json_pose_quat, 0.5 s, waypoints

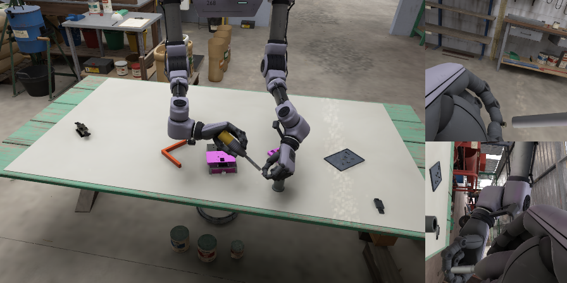R 537 0 203, 67 61 -42, -47 79 40, 26, tips 15 25 124, 22 66 126, 5 66 124, -12 59 122, -31 61 109. L 591 82 123, 14 -73 -67, -99 -13 -7, 0, tips 15 -41 108, 21 -51 109, 5 -45 64, -12 -42 57, -28 -40 52. Base. Camera 1363 -162 827, -81 7 -58, 8 100 1
{"right": {"position": [0.537, 0.000, 0.203], "rotation": [0.447, -0.119, 0.833, 0.304], "gripper": 0.026, "thumb": [0.015, 0.025, 0.124], "index": [0.022, 0.066, 0.126], "middle": [0.005, 0.066, 0.124], "ring": [-0.012, 0.059, 0.122], "little": [-0.031, 0.061, 0.109]}, "left": {"position": [0.591, 0.082, 0.123], "rotation": [0.244, 0.677, -0.612, 0.328], "gripper": 0.000, "thumb": [0.015, -0.041, 0.108], "index": [0.021, -0.051, 0.109], "middle": [0.005, -0.045, 0.064], "ring": [-0.012, -0.042, 0.057], "little": [-0.028, -0.040, 0.052]}, "base": [0.000, 0.000, 0.000]}

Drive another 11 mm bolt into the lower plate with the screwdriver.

{"right": {"rotation": [0.446, -0.119, 0.833, 0.304], "gripper": 0.011, "thumb": [0.020, 0.064, 0.108], "index": [0.020, 0.041, 0.115], "middle": [0.004, 0.053, 0.119], "little": [-0.032, 0.062, 0.109]}, "left": {"thumb": [0.016, -0.043, 0.106], "index": [0.021, -0.048, 0.107], "ring": [-0.011, -0.041, 0.058], "little": [-0.027, -0.039, 0.053]}, "base": [-0.007, -0.017, 0.140]}
